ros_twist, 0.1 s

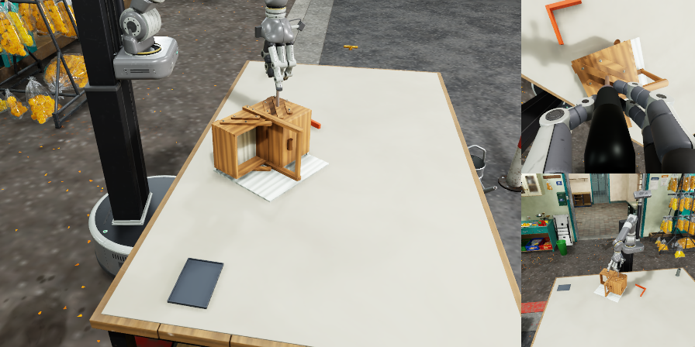R 543 -351 306, -1 -3 -100, 41 -91 2, 17, tips 0 -23 175, 30 16 177, 0 18 177, -30 95 176. Base. Camera 486 -1762 855, 1 84 -55, 100 -1 0

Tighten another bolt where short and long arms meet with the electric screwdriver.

twist: {linear: {x: 0.000, y: 0.000, z: 0.000}, angular: {x: 0.00, y: 0.00, z: 0.00}}
gripper: {position: 0.002}
thumb: {thumb_x: 0.000, thumb_y: 0.000, thumb_z: 0.000}
index: {index_x: 0.000, index_y: 0.000, index_z: 0.000}
middle: {middle_x: 0.000, middle_y: 0.000, middle_z: 0.000}
ring: {ring_x: 0.000, ring_y: 0.000, ring_z: 0.000}
cmd_vel: {linear: {x: 0.000, y: 0.000}, angular: {z: 0.00}}
